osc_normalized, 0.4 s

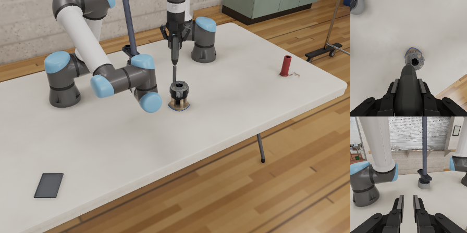R 395 -211 240, -97 20 -17, 20 98 0, 17. L 364 23 312, 0 -1 -100, 69 72 -1, 32. Camera 1531 -727 985, -66 43 -61, 54 84 1

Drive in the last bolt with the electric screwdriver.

[0.000, 0.000, 0.000, 0.000, 0.000, 0.000, 0.60, -0.001, -0.001, -0.026, 0.000, 0.000, 0.000, 0.50]
